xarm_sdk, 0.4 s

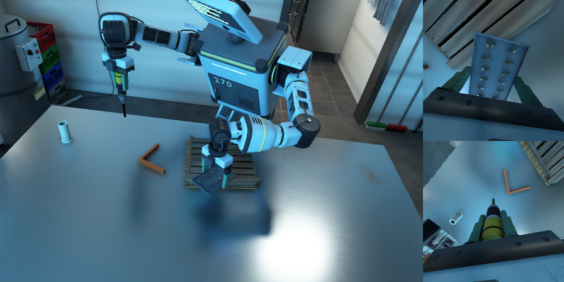R 561 -260 331, 0 0 -100, 0 100 0, 32. L 572 181 107, 0 0 -100, 25 97 0, 96. Base. Camera 1318 541 937, -69 -36 -63, -51 86 7
right.set_servo_cartesian([560.8, -260.1, 331.3, 179.9, -0.1, -179.8])
right.set_gripper_position(249)
left.set_servo_cartesian([572.3, 181.0, 106.5, -179.9, 0.2, 165.4])
left.set_gripper_position(740)
base.move(0.0, 0.0, 0.0)

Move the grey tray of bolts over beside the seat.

right.set_servo_cartesian([559.6, -259.9, 332.8, 179.9, 0.1, -179.8])
right.set_gripper_position(113)
left.set_servo_cartesian([571.6, 181.3, 109.7, -179.9, 0.3, 165.4])
left.set_gripper_position(580)
base.move(-42.2, 64.6, 3.2)
